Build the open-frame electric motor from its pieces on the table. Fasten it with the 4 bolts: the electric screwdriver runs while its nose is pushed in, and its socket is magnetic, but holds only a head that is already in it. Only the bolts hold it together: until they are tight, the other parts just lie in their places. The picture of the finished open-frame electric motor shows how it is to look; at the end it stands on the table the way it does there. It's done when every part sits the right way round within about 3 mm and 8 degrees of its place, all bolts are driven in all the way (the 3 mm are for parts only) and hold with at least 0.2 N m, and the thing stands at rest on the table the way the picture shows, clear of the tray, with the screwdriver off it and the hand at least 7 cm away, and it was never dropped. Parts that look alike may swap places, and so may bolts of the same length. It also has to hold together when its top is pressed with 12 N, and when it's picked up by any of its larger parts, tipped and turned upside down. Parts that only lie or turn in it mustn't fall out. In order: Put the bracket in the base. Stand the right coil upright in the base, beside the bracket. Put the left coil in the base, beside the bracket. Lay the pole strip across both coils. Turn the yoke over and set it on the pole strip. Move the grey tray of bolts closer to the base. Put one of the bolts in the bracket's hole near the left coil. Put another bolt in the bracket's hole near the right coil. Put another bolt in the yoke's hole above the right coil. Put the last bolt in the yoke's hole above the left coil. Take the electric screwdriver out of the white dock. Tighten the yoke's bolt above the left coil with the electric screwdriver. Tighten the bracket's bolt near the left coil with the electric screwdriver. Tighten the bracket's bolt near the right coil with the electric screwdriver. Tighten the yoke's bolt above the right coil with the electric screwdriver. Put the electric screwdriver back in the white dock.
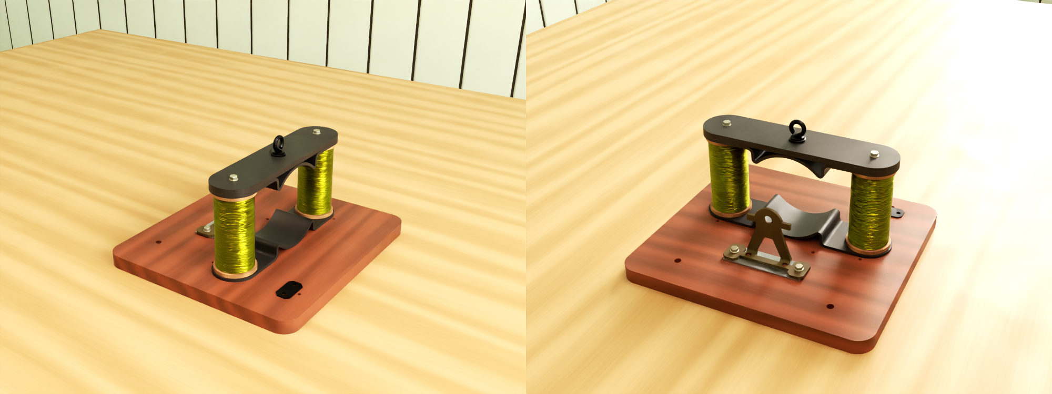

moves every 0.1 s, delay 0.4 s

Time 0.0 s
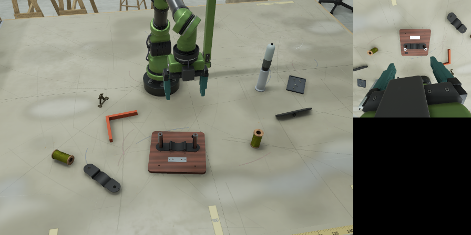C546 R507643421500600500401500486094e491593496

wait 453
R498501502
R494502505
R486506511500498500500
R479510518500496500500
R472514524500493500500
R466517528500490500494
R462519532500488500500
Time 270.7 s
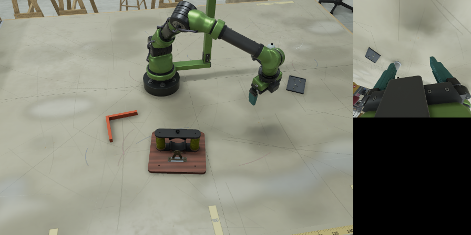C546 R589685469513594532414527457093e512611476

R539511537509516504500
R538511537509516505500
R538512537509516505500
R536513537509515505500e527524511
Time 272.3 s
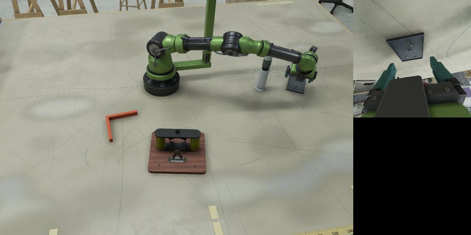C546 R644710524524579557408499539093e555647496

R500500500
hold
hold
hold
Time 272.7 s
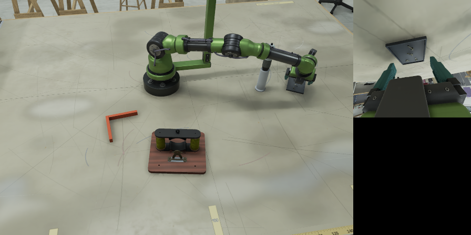C546 R644712524524579557408500539093e555648496

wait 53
R500501500
R500505500
R500508500
R500509500
R500507499
R500505500
R501503500
hold
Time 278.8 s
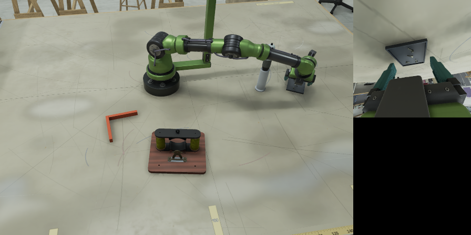C546 R644714524524579557408500539093e555649495

hold
R500500500500500500460
R500500500500500500460
R500500500500500500460
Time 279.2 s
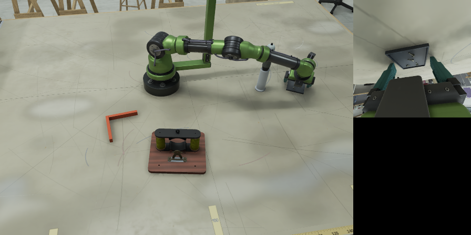C546 R644716524524579557408500539093e555651496

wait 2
R500500500500500500460
R500500500500500500490
R500500500500500500490
R500500500500500500490
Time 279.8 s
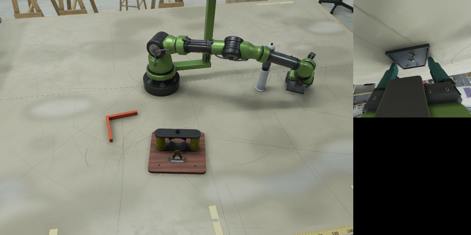C546 R644716524524579557408500539078e556651496

hold
hold
hold
hold
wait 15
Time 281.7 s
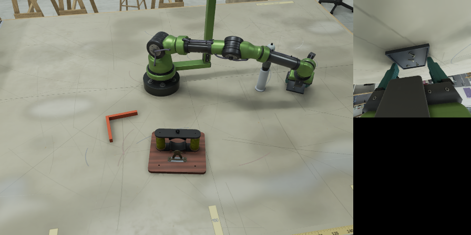C546 R644716524524579556408500539078e555651496

hold
hold
hold
hold
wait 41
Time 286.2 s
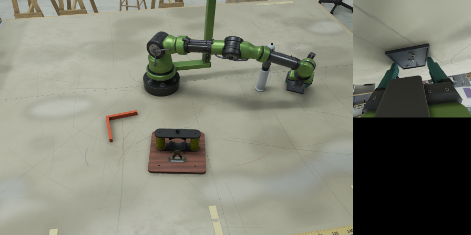C546 R644716524524579557408500539078e556651496

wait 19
R500498500
R500493500
R499488498
R496483494
R490481487
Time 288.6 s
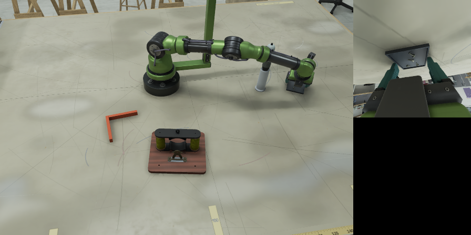C546 R644716524524579557408500539078e555651496

R482482480
R475486472
R468491466e474479469
R464494464
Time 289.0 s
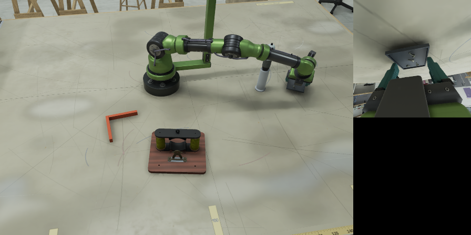C546 R643713523524579556408500539078e554648495

R463495462
R463495463501496500500
R464495465501488500500
R464496468500480500500
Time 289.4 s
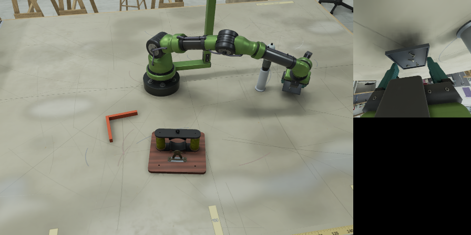C546 R631708510524579556408500539078e542636481

R466497469500475500500
R466498470501471500500
R466499470501470500500
R467500470501470500500
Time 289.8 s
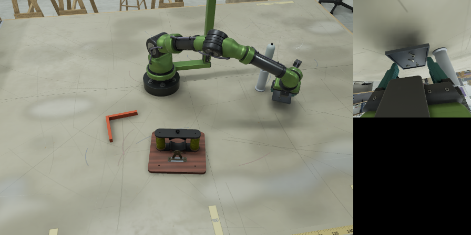C546 R616707496519579558405500532078e534633474

R468500470501470500500
R468500470501470500500
R467500469501470500500
R467500468501470500500
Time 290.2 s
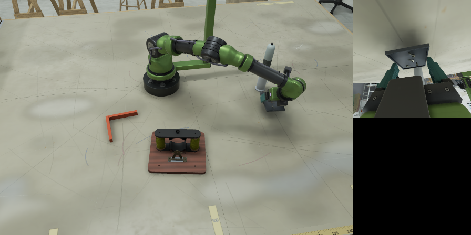C546 R599707482491579560401500486078e535639471

R469501468500470500500
R470502469500470500500
R471503469500472501500
R473505472500476501500
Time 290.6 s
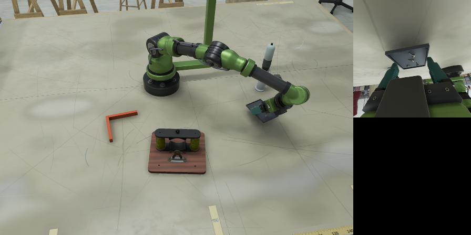C546 R587708470469579553414500449078e537642472

R479508478500482501500
R485510485500488501500
R492509493
R497506497500499500500
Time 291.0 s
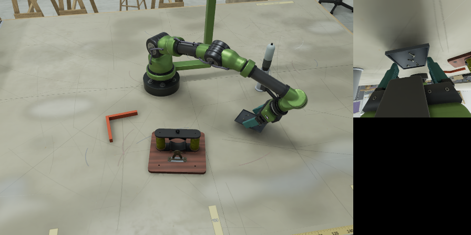C546 R573709457450579535444500417078e537641472

R500502500
hold
hold
hold
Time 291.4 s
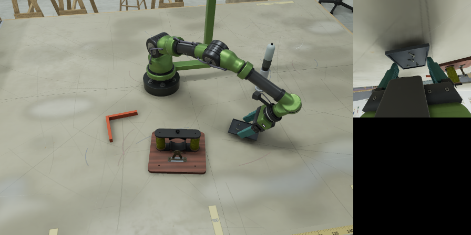C546 R567714450443579524460500408078e536641471

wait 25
R500500500
R500501499
R501502499
R500503500500500500515e498503497
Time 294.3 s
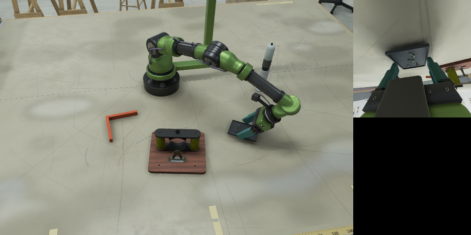C546 R566715450444579525460500408078e535641471

hold
R499500501500500500500
hold
R500501500
